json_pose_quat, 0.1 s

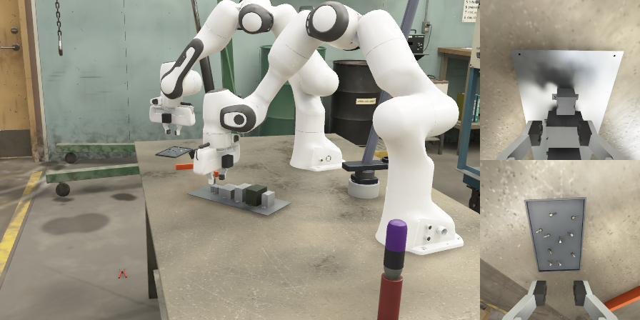R 560 -617 855, -1 0 -100, -77 63 1, 30. L 479 -74 821, -1 0 -100, -75 -67 0, 40. Camera 793 1524 1346, -23 -93 -27, -97 23 1
{"right": {"position": [0.560, -0.617, 0.855], "rotation": [0.002, 0.429, -0.903, -0.003], "gripper": 0.030}, "left": {"position": [0.479, -0.074, 0.821], "rotation": [0.000, -0.913, 0.408, 0.003], "gripper": 0.040}}

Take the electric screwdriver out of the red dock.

{"left": {"position": [0.486, -0.038, 0.838], "rotation": [0.000, -0.922, 0.388, 0.002], "gripper": 0.062}}
